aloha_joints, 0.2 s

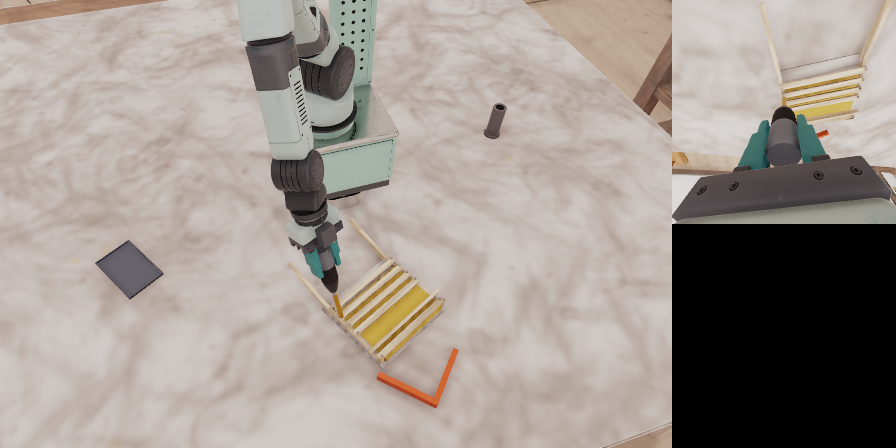R joints 45 28 25 135 11 8 -59, 370 -135 189, 28 12 -95, -41 91 0, 36. Camera 901 -280 1010, -59 19 -78, 30 95 0
[0.791, 0.483, 0.443, 2.352, 0.196, 0.137, -1.034, 0.38]

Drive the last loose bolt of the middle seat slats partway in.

[1.004, 0.525, 0.613, 2.410, 0.201, 0.051, -1.120, 0.00]
